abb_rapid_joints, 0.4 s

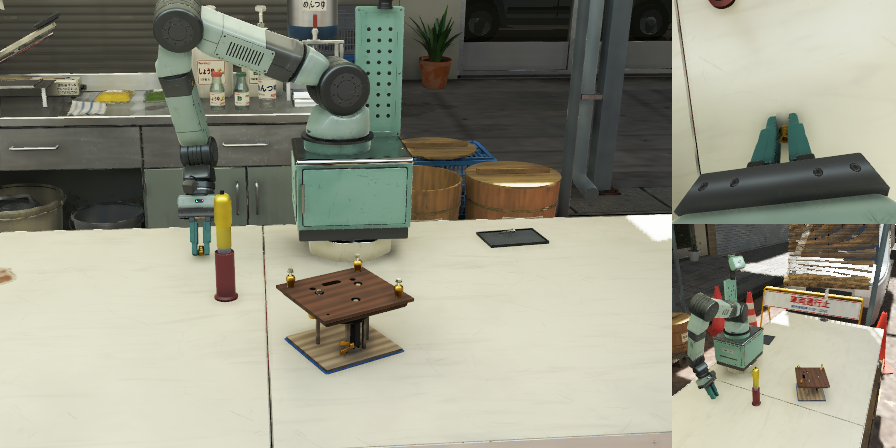R joints 77 61 -23 131 101 48 -14, 45 -341 20, 44 0 -90, 0 -100 0, 16. Camera 1838 -211 707, -94 9 -33, 9 100 1
MoveAbsJ [77.1,61.3,-23.5,131.3,100.6,47.7,-13.7], vmax, fine, tool0;
g_MoveTo 16.0;

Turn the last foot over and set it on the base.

MoveAbsJ [95.2,71.3,-19.4,120.7,84.2,70.2,-15.4], vmax, fine, tool0;
g_MoveTo 0.0;
